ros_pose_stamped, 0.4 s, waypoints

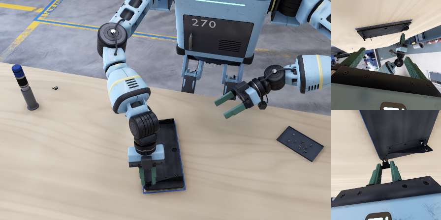R 668 -129 57, 33 12 -94, -32 95 1, 24. L 389 71 163, 49 -76 -43, 85 31 42, 110. Base. Camera 1185 43 959, -67 -15 -72, -23 97 1
right_pose: {position: {x: 0.6684, y: -0.1286, z: 0.0568}, orientation: {x: -0.157, y: 0.972, z: 0.034, w: 0.173}}
right_gripper: {position: 0.0241}
left_pose: {position: {x: 0.3892, y: 0.0710, z: 0.1627}, orientation: {x: 0.569, y: 0.623, z: -0.138, w: 0.518}}
left_gripper: {position: 0.1100}
base: {forward: 0.0000, left: 0.0000, turn_left: 0.000}

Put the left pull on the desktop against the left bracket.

right_pose: {position: {x: 0.6700, y: -0.1284, z: 0.0475}, orientation: {x: -0.157, y: 0.972, z: 0.034, w: 0.173}}
right_gripper: {position: 0.0183}
left_pose: {position: {x: 0.3892, y: 0.0709, z: 0.1628}, orientation: {x: 0.569, y: 0.623, z: -0.138, w: 0.518}}
base: {forward: 0.0000, left: -0.0002, turn_left: 0.000}
